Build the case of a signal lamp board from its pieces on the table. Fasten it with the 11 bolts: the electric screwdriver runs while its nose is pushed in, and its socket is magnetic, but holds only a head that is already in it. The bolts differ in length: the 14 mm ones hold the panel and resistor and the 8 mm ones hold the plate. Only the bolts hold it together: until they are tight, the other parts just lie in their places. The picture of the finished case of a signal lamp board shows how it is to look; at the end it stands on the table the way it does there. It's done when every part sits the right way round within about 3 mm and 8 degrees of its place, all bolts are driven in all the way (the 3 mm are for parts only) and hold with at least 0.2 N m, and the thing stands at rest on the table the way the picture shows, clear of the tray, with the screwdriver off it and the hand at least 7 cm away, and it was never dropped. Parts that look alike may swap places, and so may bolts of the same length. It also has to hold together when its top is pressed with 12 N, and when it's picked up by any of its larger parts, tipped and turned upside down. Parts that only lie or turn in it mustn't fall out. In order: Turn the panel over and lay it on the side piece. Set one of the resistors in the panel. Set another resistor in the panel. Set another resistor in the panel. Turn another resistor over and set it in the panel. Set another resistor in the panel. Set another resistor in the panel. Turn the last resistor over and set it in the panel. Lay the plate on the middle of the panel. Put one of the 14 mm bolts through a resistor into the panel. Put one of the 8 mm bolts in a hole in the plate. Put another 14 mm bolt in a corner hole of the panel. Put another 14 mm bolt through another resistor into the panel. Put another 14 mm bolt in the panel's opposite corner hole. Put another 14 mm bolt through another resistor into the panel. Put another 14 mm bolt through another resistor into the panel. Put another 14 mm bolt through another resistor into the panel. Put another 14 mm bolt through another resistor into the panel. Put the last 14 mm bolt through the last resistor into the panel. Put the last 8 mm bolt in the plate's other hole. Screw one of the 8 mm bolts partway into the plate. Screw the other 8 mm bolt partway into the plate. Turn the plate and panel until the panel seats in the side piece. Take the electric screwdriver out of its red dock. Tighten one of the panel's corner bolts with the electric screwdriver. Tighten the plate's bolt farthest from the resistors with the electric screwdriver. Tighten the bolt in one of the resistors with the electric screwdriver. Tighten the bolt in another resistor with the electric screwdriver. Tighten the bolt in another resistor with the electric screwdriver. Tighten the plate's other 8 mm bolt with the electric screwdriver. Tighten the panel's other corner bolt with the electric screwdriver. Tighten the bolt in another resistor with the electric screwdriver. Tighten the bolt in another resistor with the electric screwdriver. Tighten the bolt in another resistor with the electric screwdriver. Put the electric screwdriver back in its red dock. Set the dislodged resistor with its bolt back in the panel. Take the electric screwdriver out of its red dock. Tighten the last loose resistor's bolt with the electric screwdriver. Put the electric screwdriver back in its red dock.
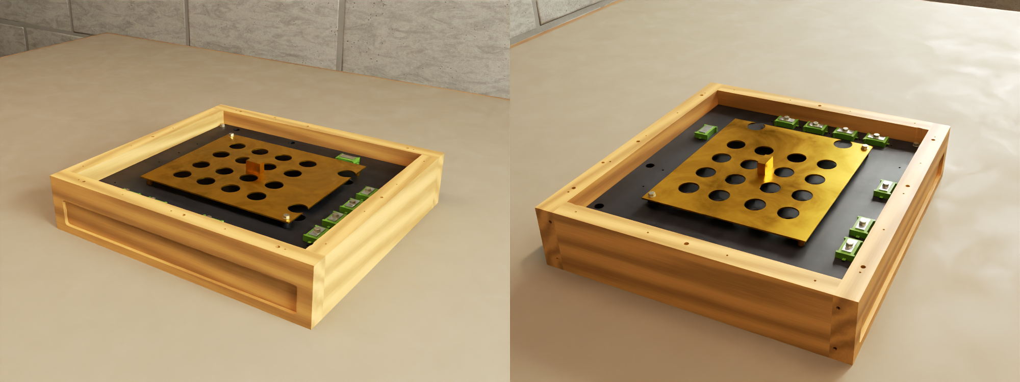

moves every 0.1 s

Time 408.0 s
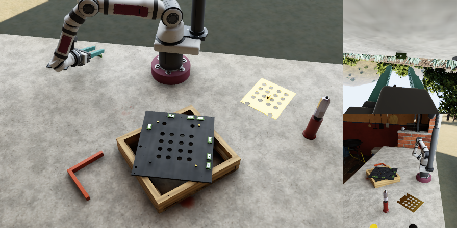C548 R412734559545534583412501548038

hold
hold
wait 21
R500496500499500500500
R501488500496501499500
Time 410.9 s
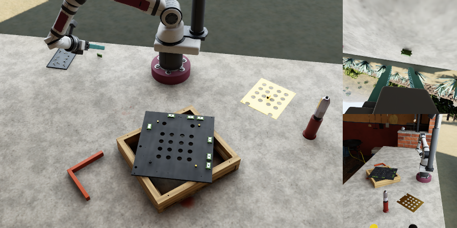C548 R413732559553561559417523550038

R502506498465506505500
R502505498467506508500
R501504498470506511500
R499503498472506514500
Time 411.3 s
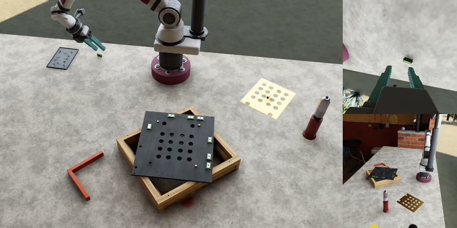C548 R413734558545587519416534543038

R499502499475505516500
R499502500479505517500
R498501500483506518500
R497500501486506519500
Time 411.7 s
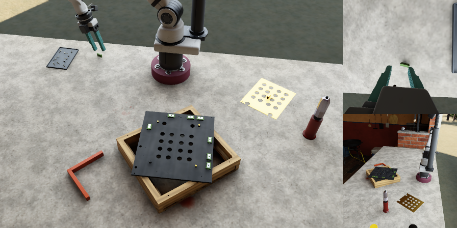C548 R413735558521597489412524541038

R498500502490506519500
R498500503494505518500
R498501504497505516500
R498504504500504512500
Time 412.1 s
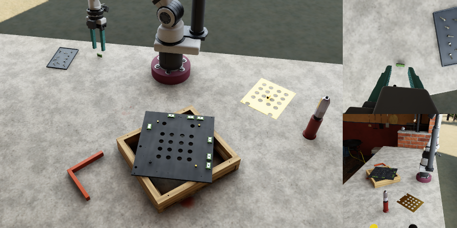C548 R412735560495598480412505546038

R500508502501502507500
R501511500501501503500
R501510500
R500505500
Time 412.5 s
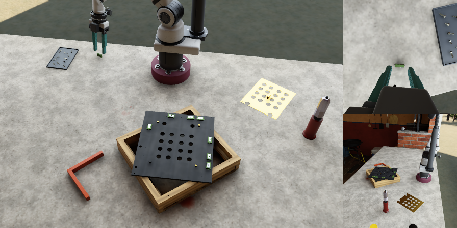C548 R412739560491598481412501548038

hold
hold
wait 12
R500501500
R501503500
